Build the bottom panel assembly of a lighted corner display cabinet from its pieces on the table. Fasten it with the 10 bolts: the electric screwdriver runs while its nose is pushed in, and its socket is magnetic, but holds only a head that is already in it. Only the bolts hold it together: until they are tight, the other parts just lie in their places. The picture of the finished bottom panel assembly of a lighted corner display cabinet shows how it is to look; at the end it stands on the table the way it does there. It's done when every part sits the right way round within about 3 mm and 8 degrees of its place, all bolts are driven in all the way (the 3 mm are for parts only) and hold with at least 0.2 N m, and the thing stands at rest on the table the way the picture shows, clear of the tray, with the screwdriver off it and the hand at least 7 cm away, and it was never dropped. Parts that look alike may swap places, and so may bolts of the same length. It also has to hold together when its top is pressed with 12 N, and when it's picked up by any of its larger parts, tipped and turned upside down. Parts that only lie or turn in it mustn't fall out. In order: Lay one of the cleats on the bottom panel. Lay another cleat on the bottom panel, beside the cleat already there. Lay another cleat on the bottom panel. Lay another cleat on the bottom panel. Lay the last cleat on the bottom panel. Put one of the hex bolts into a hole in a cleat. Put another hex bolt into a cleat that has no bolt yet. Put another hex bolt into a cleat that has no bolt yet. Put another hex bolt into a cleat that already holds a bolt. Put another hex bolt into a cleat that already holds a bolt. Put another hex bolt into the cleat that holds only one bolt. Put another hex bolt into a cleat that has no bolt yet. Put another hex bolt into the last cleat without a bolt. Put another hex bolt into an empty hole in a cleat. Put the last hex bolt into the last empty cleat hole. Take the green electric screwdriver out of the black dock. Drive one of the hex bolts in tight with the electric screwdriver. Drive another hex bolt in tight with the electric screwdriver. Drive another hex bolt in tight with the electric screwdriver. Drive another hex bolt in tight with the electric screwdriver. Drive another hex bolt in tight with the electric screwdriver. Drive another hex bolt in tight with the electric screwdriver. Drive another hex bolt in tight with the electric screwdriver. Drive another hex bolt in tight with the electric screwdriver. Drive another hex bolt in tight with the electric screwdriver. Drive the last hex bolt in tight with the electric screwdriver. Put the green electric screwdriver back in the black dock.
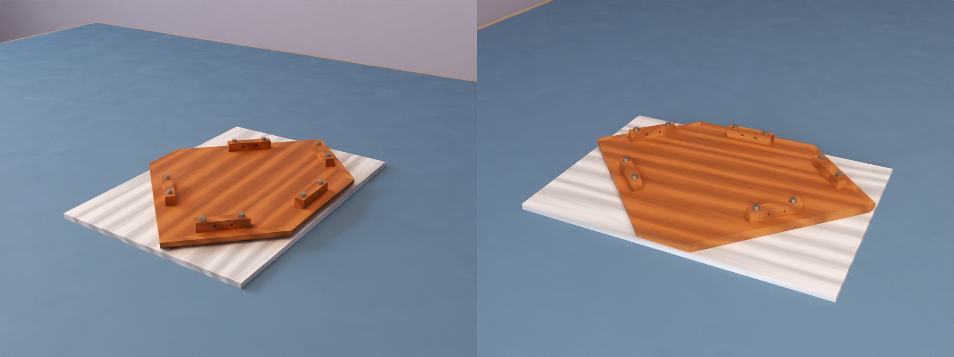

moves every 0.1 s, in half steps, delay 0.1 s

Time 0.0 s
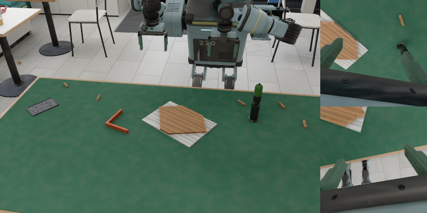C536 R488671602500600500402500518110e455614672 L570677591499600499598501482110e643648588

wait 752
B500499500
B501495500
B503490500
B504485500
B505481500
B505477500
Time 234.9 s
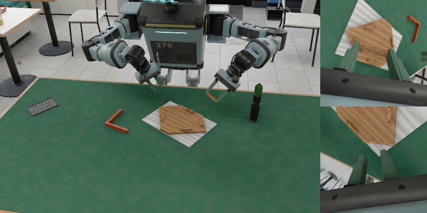C536 R493710574545589509413545482026e410676617 L551703542437577487427448545051e637665607

L431508529474524509500
L432508532474524509500e490506491
L431512533474524509500
L431512533474522509500
L432516538472522508500
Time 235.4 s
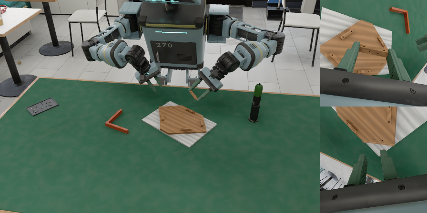C536 R493710574545589509413545482026e410676617 L531706550428568485445458572051e634668604

L433520540472522508500
L433522542472522508500e482514484
L432524546470520508500
L432524546470518508500
L434526547470518510500
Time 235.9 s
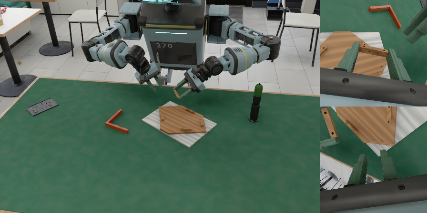C536 R493710574545589509413545482026e410676617 L514711561421559483462475589051e629672599

L436528545470518508500
L443528543473516506500
L453522536477512506500
L468514524484508504500e481530492
L483506514491504503500
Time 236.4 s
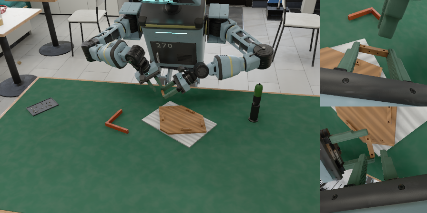C536 R493710574545589509413545482026e410676617 L497718574414548482479498598051e621682595

L494502505
hold
L500502500
L500502500
hold
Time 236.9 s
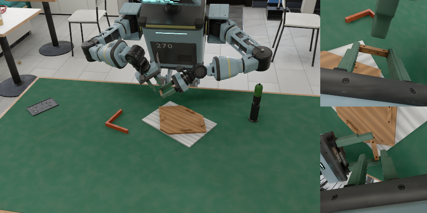C536 R493710574545589509413545482026e410676617 L496718575413547482480501598051e619684595

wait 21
R502504501
R503510503
R507520504501500498500
R510528503
R510530503
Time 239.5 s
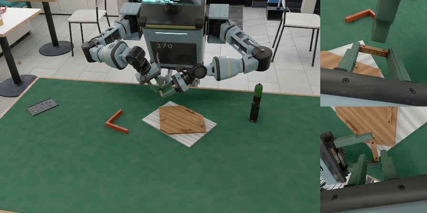C536 R493712574545589509413546482026e410678617 L496718575413547482480501598051e619684595

R511526503
R510520503500502500500e502504501
R506512502
R502506501
hold
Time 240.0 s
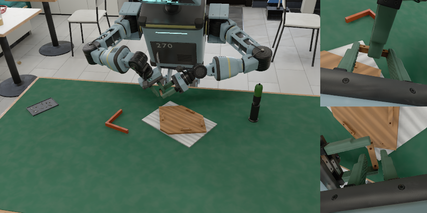C536 R496718575545589509413546483026e411680617 L496718575413547482480501598051e619684595

hold
R500500500500500500474
hold
hold
hold
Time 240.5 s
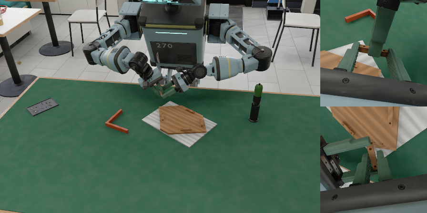C536 R496719575546589509413546483010e411680617 L495719575413547482480501598051e619684595

hold
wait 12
L502500501500500500517
hold
hold
hold
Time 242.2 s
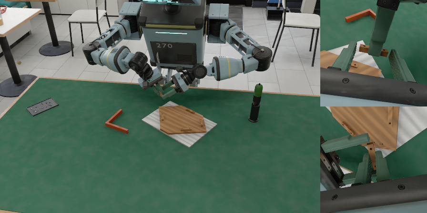C536 R496719575545589509413546483010e411681617 L496719575414547482480501598068e619684595

hold
L504498501
R501498498498498499500 L510496503
R502498501496494501500 L517490505
R503500503495490503500 L527486508
R505504504490482505500 L536480507502500499500
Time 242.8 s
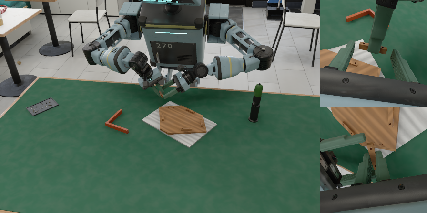C536 R496719575545589508413546481010e411680617 L498717575414547482480501598068e622683596

R507508504488474507500 L542474500504498499500e537462517
R509510505485470508500 L544472493508496500500
R507510504485470508500 L548472485515494500500
R508510507484468510500e513488491 L551470478518490501500
R508514507484468510500 L550470473520488502500
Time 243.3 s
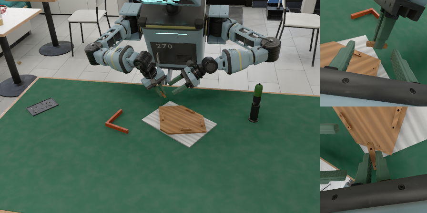C536 R498721576538592507418537456010e414680615 L509711574414548482477494597068e631674601

R509512505487468509500 L551472471521488500500
R508512507489468509500 L551474470521488500500
R508514507489468509500 L552474468521486500500
R509516505489468509500 L551476470521486500500
R509516505488466511500 L551478470521486500500e518488522
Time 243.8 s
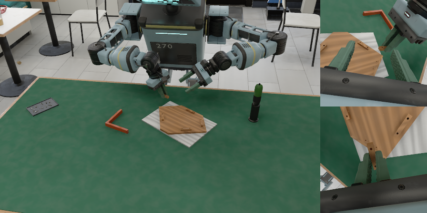C536 R500725578527596505434523429010e418679612 L524703566416551481465476590068e640670609

R508516507488466511500 L554480468521486500504
R508516507491466510500 L554482468521486500500
R508518507493466510500 L551486470521486500500
R509516505493466510500 L551486470521486500497
R511514505493466510500 L551486470521486500500
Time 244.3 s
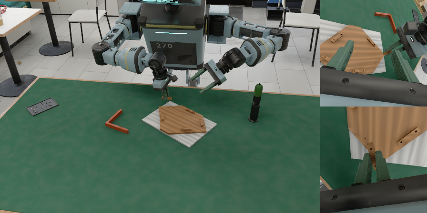C536 R503729580516599503459510409010e424678610 L538698558419555481453458578072e644668615

R510516507493468510500 L552488468520486502500
R510518507495466511500e524492491 L553490464520484502500
R511518505495466511500 L553492464521484500500
R509518505497470510500 L552494466519486500500e501490502
R505522504498476508500 L552498466519486500500
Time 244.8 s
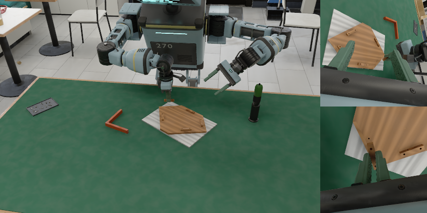C536 R506734581506600501490501401010e430677608 L553695548421558481444444561069e646668618

R503528503498482506500 L552500468519484500500
R501532502499490504500 L548504473518484501500
R499528502 L541502475515486500500
R499522502500498500500 L529502480513490500500
R500514500 L519500487508494500500
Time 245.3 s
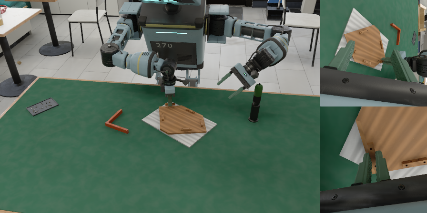C536 R507741582501600500504500400010e433679607 L566695540423561480437434542069e646667618

R501508498 L509500492
hold
L500500500
hold
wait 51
R500502500500502500500
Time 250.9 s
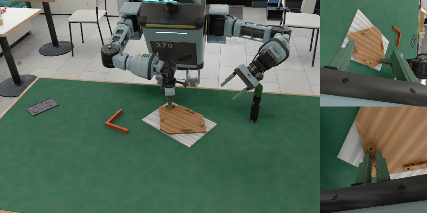C536 R506743582501600500505500400010e434681608 L569695538424561480436433538069e646667617

R502506501498504499500
R502508501
R500508500
hold
R500502500
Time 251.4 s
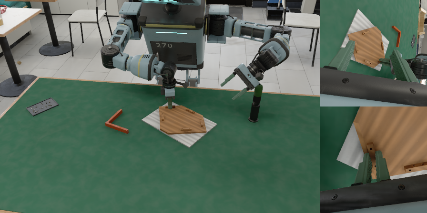C536 R507745582501600499503499400010e434681608 L569695538424561480436433538069e646667617

hold
hold
hold
hold
hold
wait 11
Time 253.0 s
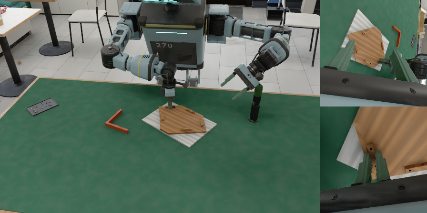C536 R507745582501600499503499400010e434681608 L569695538424561480436433538069e646667617

hold
hold
hold
hold
hold
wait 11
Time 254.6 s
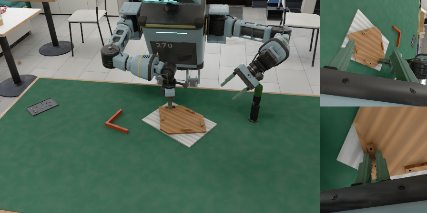C536 R507745582501600499503499400010e434681608 L569695538424561480436433538069e646667617

hold
hold
hold
hold
hold
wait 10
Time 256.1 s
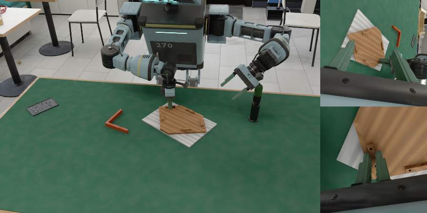C536 R507745582501600499503499400010e434681608 L569695538424561480436433538069e646667617

hold
hold
hold
hold
hold
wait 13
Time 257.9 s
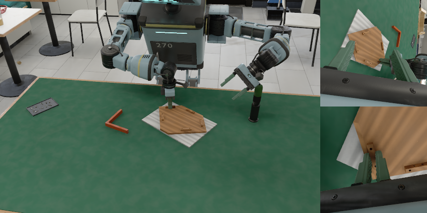C536 R507745582501600499503499400010e434681608 L569695538424561480436433538069e646667617

hold
hold
hold
hold
hold
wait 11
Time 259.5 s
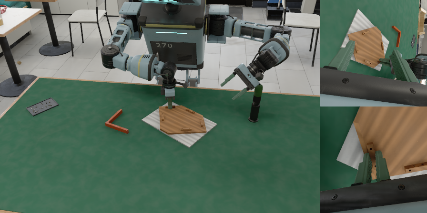C536 R507745582501600499503499400010e434681608 L569695538424561480436433538069e646667617

hold
hold
hold
hold
hold
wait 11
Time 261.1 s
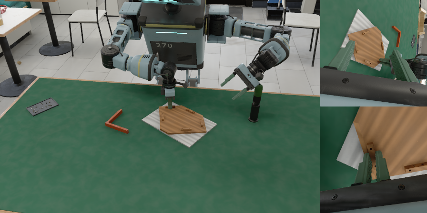C536 R507745582501600499503499400010e434681608 L569695538424561480436433538069e646667617

hold
hold
hold
hold
hold
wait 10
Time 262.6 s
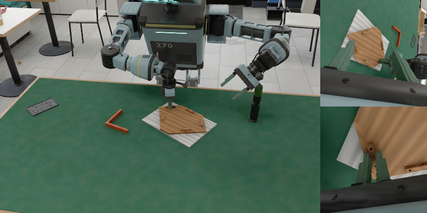C536 R507745582501600499503499400010e434681608 L569695538424561480436433538069e646667617

hold
hold
hold
hold
hold
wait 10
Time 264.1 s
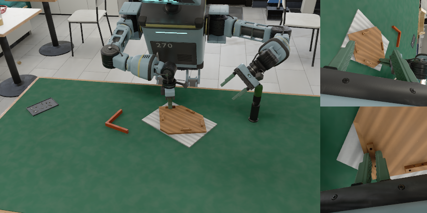C536 R507745582501600499503499400010e434681608 L569695538424561480436433538069e646667617

hold
hold
hold
hold
hold
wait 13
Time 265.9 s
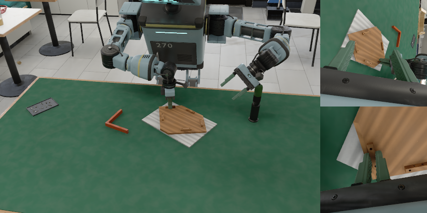C536 R507745582501600499503499400010e434681608 L569695538424561480436433538069e646667617

hold
hold
hold
hold
hold
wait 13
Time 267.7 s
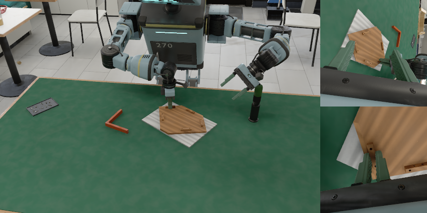C536 R507745582501600499503499400010e434681608 L569695538424561480436433538069e646667617

hold
hold
hold
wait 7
R500502500500500500515
R500502500500500500513
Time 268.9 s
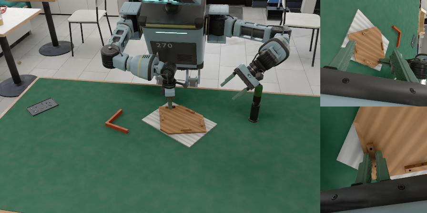C536 R507745582501600499503499400010e434681608 L569695538424561480436433538069e646667617

hold
hold
R500498500
R500492500
R498482499
R491472501
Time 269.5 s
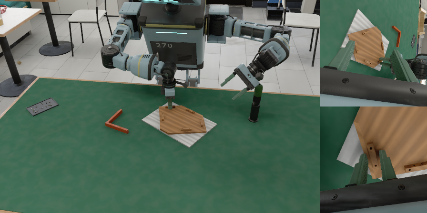C536 R507744582501600499503499400023e434681608 L569695538424561480436433538069e646667617

R478468504501502504500
R453470504502502507500
R429474506501502509500
R412482509502504513500e442474518
R401488510504504516503
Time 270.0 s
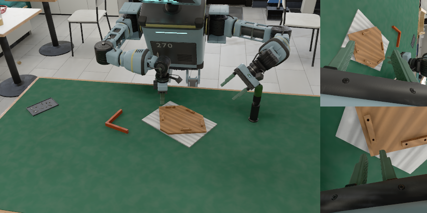C536 R494736583496600500501500400023e426677609 L569695538424561480436433538069e646667617

R397490510504504516500
R394492512504504516496
R394494512503504518500
R394496512503504518500e443482535
R393496509504504516500
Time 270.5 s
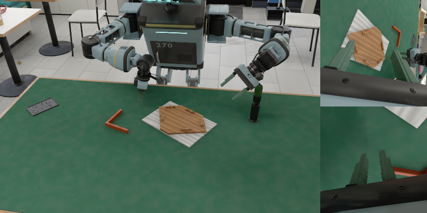C536 R466734586481598503497503400022e409672617 L569695538424561480436433538069e646666618

R391496509504504516500
R388498510503504518500
R391498509501504517503e451486544
R393500509501504517500 Le500498500
R392502511501504517494
